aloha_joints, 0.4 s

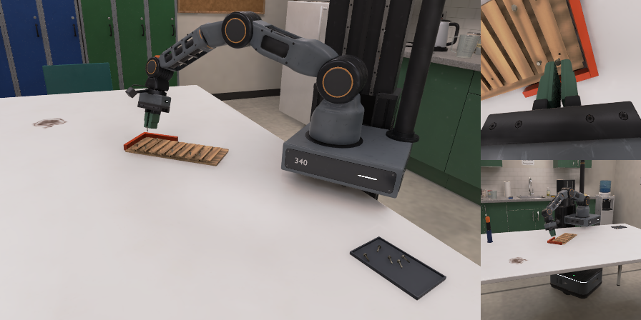R joints 88 64 57 22 60 -102, 139 -602 63, 34 1 -94, 3 -100 0, 6. Torso joints 480. Base. Camera 1028 218 469, -81 -43 -41, -48 88 3
[1.543, 1.125, 1.000, 0.392, 1.052, -1.776, 0.06, 0.480, 0.000, 0.000, 0.000]

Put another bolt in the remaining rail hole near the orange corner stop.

[1.543, 1.132, 0.999, 0.392, 1.046, -1.778, 0.00, 0.480, 0.000, 0.000, 0.000]
